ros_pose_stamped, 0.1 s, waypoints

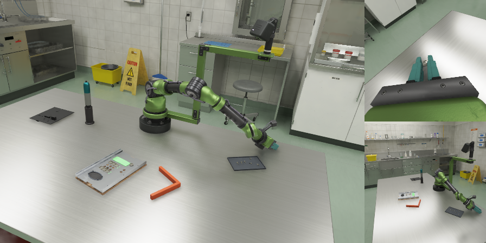R -78 616 19, -65 52 -56, 63 78 -1, 16. Camera 1200 601 703, -84 -31 -44, -38 92 7
pose: {position: {x: -0.0776, y: 0.6165, z: 0.0185}, orientation: {x: -0.296, y: -0.831, z: -0.155, w: 0.445}}
gripper: {position: 0.0157}

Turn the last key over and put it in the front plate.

pose: {position: {x: -0.0776, y: 0.6165, z: 0.0261}, orientation: {x: -0.296, y: -0.832, z: -0.155, w: 0.443}}
gripper: {position: 0.0116}
